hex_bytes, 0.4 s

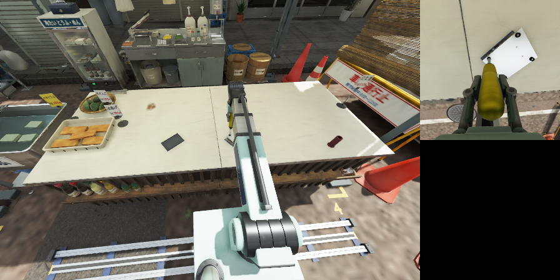R 143 637 663, 6 100 4, 99 -6 9, 35. Base. Head -5 52. Camera 852, 0 79 61, 100 0 0

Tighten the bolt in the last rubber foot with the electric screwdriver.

76F8C969F800800800FFF800800800800800
